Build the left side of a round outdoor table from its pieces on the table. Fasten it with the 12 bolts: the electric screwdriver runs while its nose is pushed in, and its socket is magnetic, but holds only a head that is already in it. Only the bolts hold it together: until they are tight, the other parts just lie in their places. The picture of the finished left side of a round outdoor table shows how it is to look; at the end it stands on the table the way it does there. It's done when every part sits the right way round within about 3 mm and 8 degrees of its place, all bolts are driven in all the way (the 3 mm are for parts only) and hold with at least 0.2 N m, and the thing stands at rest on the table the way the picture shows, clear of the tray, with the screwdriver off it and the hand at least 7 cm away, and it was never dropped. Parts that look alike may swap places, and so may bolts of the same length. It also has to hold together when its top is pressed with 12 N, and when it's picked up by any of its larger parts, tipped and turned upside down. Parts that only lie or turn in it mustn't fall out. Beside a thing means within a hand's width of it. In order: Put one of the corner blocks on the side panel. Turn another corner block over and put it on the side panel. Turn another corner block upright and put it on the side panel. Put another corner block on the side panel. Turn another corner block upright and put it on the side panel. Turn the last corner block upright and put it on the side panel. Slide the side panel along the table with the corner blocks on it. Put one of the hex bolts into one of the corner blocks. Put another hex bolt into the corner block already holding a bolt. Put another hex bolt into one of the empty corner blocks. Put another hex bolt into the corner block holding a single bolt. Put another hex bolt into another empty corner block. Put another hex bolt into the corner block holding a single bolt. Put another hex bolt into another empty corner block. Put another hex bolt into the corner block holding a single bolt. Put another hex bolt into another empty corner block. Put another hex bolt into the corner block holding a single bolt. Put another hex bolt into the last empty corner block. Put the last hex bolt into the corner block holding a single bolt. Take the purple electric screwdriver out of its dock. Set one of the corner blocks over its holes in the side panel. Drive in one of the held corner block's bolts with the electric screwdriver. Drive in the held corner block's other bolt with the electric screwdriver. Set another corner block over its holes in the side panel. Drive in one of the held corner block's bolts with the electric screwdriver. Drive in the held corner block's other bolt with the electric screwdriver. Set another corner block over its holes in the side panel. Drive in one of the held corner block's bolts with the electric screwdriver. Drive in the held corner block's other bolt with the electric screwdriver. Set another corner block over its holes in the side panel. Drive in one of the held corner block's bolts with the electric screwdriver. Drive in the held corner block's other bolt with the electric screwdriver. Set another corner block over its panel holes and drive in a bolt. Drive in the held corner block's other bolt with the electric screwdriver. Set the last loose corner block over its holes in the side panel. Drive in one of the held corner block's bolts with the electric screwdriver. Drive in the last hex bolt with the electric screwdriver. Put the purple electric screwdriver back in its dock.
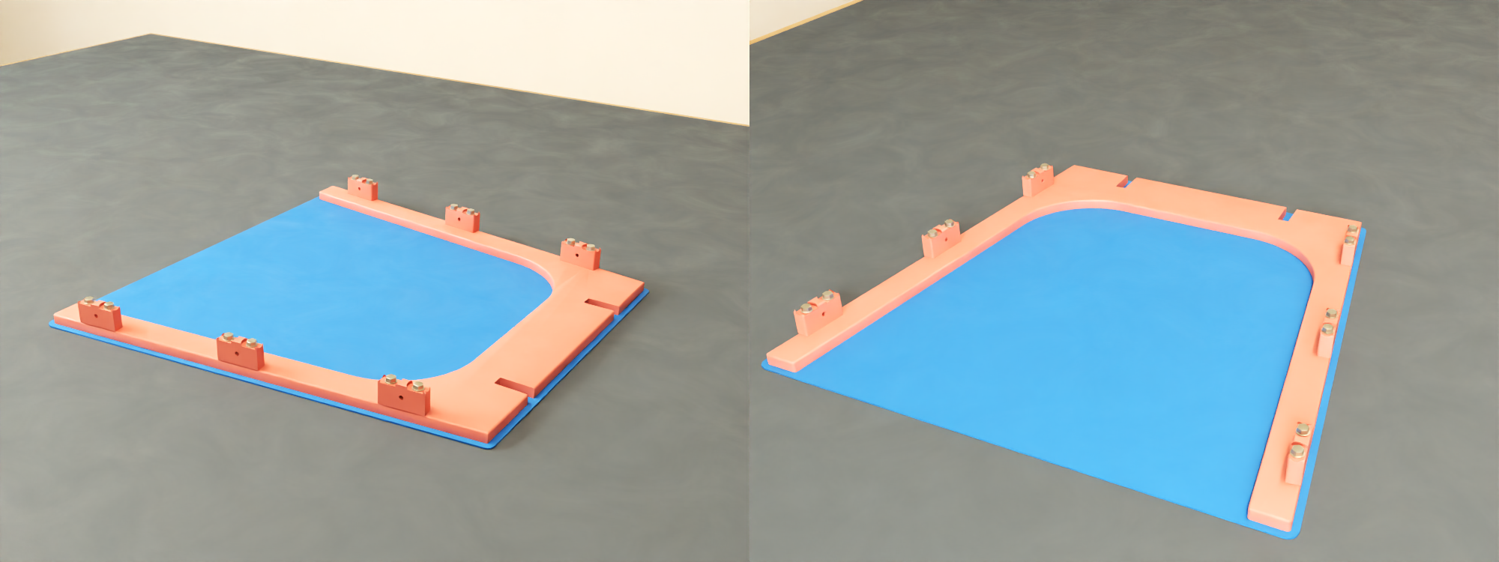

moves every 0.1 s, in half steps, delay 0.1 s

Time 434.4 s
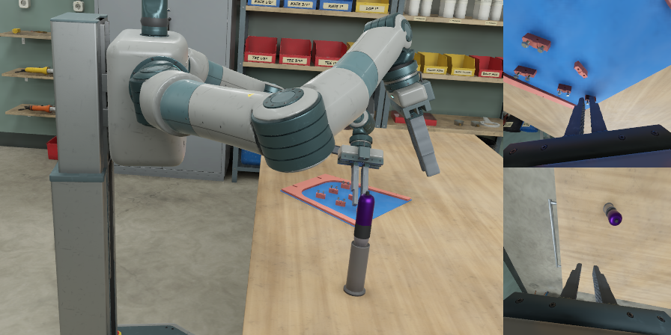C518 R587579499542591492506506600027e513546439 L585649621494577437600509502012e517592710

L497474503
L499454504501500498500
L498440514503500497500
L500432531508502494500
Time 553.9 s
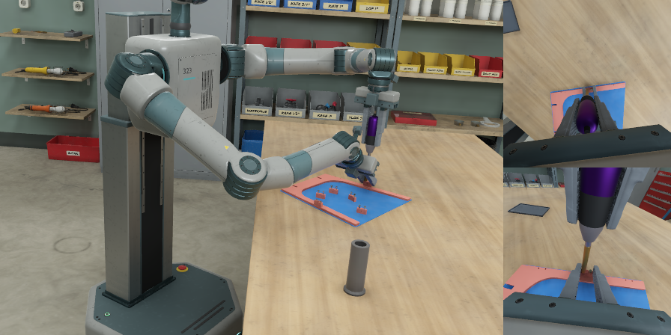C518 R604649674548562563580499440028e499618587 L601617674500600499580500440034e586563757

L509468490
L512482487
L514494487
L511500490
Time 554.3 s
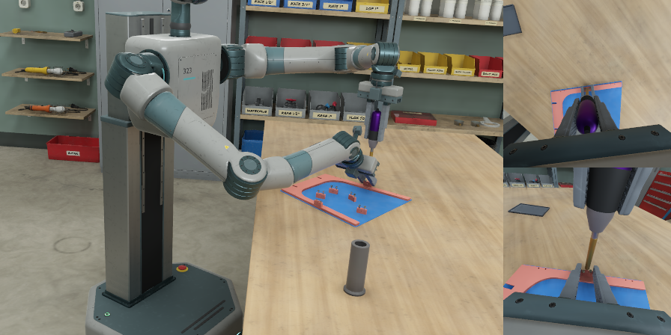C518 R604649674548562563580500440028e499618587 L602613672500600500580500440034e586561755

L505502495
hold
hold
hold
hold
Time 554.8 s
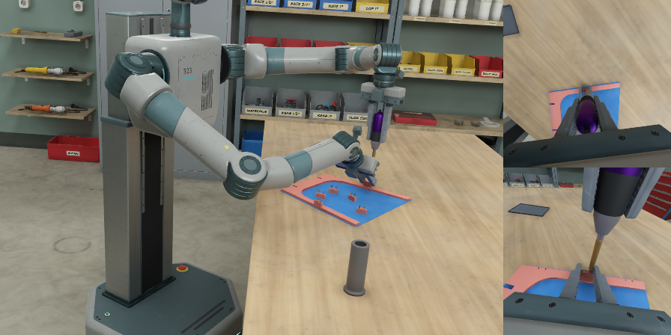C518 R604649674548562563580500440028e499618587 L604614672500600500580500440034e587561754

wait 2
L498498499
L499502498
L499506498
L499506498
L498506499
L498506499
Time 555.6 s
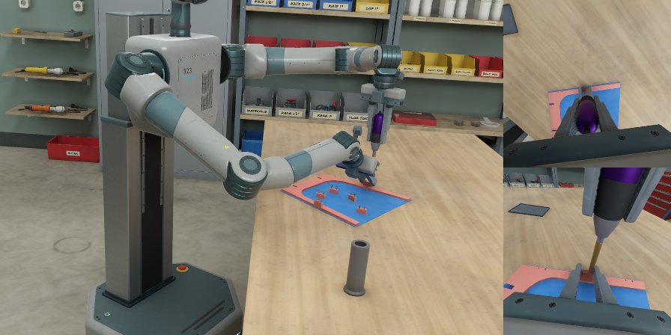C518 R604649674548562563580500440028e499618588 L604615671500600500580500440034e587562754

L498506499
L498508499
hold
hold
